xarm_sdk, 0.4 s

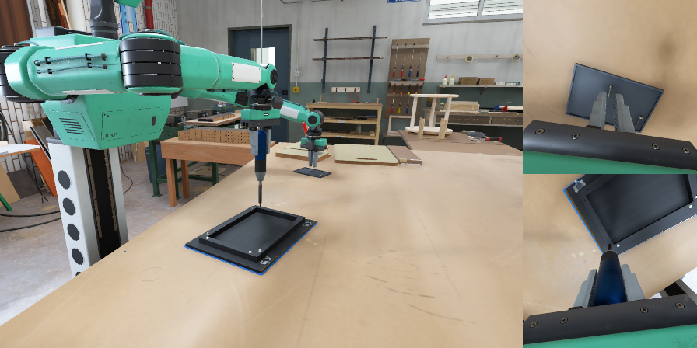R 509 124 204, 0 0 -100, -42 -91 0, 34. L 505 674 37, 0 0 -100, 99 -15 0, 12. Base. Camera 913 -687 391, -43 86 -28, 90 44 0
right.set_servo_cartesian([508.6, 124.3, 204.2, 179.8, 0.0, -24.8])
right.set_gripper_position(266)
left.set_servo_cartesian([505.3, 674.0, 37.4, 179.9, -0.3, 81.5])
left.set_gripper_position(93)
base.move(0.0, 0.0, 0.0)

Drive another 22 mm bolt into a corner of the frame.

right.set_servo_cartesian([508.0, 124.0, 197.9, 179.8, 0.1, -24.9])
right.set_gripper_position(1)
left.set_servo_cartesian([503.7, 671.3, 13.0, 179.9, -0.2, 82.0])
